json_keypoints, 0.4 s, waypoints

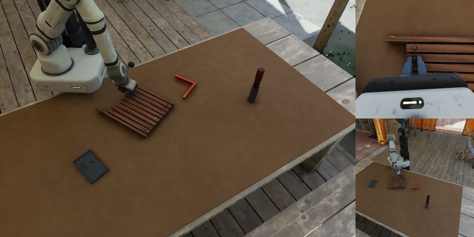R 131 380 802, -32 15 -93, 41 91 0, 13. Base. Camera 1133 662 1849, -62 -2 -78, -4 100 1
{"arm": {"points": [169.5, 361.8, 913.6, 123.8, 364.9, 801.5, 137.5, 395.0, 801.6]}, "base": [0.0, 0.0, 0.000]}

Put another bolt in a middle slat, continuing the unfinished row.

{"arm": {"points": [184.6, 358.3, 936.1, 145.9, 359.1, 821.3, 159.9, 389.1, 821.6]}, "base": [0.2, 0.0, 0.000]}
